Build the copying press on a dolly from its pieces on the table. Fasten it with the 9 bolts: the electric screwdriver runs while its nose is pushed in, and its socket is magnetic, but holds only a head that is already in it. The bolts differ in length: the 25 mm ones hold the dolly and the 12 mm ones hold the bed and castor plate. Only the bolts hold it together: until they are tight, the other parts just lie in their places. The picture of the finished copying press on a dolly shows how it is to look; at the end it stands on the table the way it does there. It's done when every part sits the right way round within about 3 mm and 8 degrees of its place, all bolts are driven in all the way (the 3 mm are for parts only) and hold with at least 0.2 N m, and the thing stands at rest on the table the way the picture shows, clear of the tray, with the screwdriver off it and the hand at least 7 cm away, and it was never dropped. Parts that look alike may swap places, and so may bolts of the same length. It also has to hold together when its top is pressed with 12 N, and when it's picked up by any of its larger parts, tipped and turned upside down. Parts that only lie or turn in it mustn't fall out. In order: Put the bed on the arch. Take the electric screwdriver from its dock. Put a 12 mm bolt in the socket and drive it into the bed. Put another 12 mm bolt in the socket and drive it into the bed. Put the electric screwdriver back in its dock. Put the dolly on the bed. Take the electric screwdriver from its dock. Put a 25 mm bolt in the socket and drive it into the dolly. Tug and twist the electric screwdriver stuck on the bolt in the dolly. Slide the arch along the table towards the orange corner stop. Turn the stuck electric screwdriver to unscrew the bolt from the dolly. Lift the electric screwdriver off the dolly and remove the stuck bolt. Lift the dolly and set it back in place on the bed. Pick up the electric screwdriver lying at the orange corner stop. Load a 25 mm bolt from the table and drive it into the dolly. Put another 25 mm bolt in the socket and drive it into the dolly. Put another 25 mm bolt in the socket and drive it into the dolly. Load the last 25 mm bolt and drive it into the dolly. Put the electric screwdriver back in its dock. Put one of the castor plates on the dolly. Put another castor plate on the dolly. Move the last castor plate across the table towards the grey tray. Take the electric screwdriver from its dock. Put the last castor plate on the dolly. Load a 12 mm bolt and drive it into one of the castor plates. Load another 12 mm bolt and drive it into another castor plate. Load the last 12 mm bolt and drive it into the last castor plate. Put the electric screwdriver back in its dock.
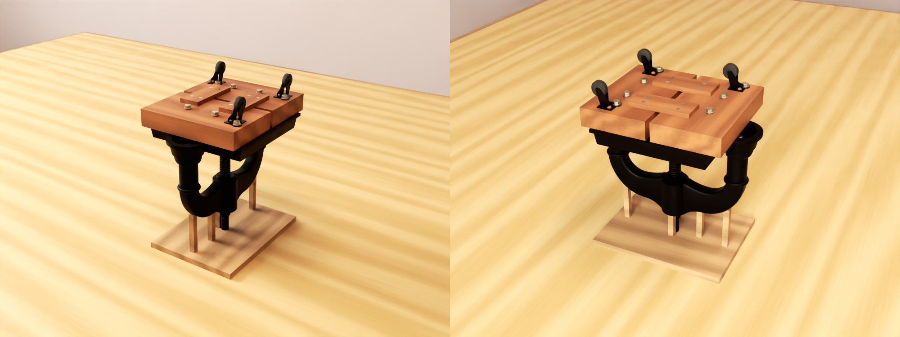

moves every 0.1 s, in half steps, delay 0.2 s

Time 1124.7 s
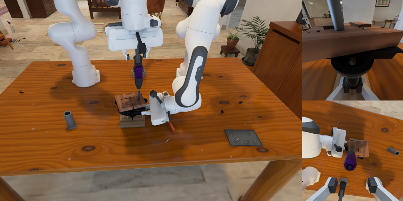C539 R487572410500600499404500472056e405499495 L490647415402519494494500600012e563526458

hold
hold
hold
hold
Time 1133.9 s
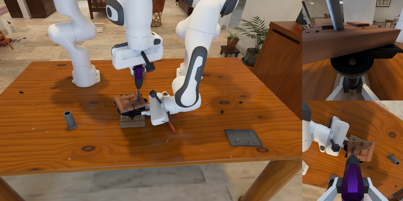C539 R489588410496600508413500451032e409502487 L490647415402519493493500600012e563526458

R503498494
R503496494
hold
hold
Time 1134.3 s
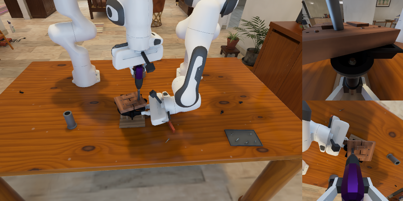C539 R489588410495599509413500451032e409502486 L490647415402519493493500600012e563526458

hold
hold
R503498497493500496500
R507498499492500500500
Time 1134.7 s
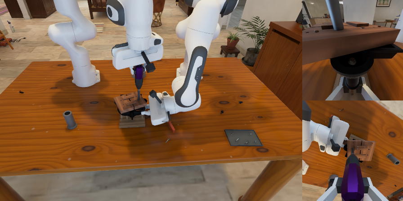C539 R489587410495600509413500452031e409502486 L490647415402519493493500600012e563526458

R510496501490500501500
R509496503489500500500
R509496506487500501500
R509496506487498501500
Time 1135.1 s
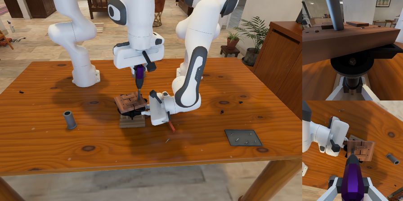C539 R490588410494600506412498452032e409502487 L490647415402519493493500600012e563526458

R507494507487498501500
R503496508486498500500
R501496510483498500500
R501496510484498499500
